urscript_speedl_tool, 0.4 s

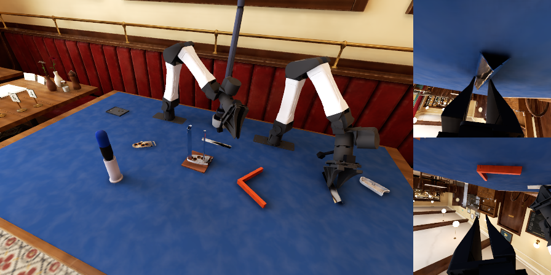R 133 420 606, 30 27 -92, 87 32 38, 15. L 510 546 480, -13 75 -65, 98 0 -20, 29. Camera 560, 2 58 81, 100 -4 0

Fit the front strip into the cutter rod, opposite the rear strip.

speedl(in_tool([-0.099, 0.144, 0.050, 0.38, -0.39, 0.73]), a=5) # right
rq_move(202) # right
speedl(in_tool([-0.021, -0.003, -0.024, 0.02, 0.00, -0.02]), a=5) # left
rq_move(166) # left
